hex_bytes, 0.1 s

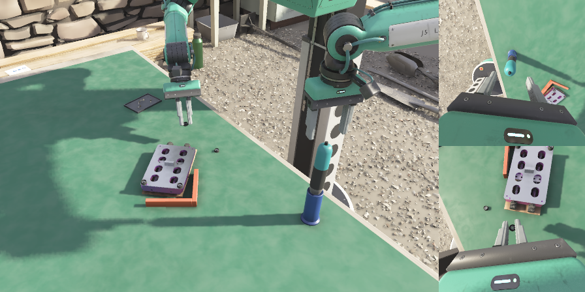R -103 695 1069, 12 82 -56, -98 0 -21, 15. L 230 495 728, 1 100 1, -97 1 -25, 66. Base. Camera 1527, 0 59 80, 100 0 0

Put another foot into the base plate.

8A58C983A7917FF8A1E9B80080080080080080066A800800800
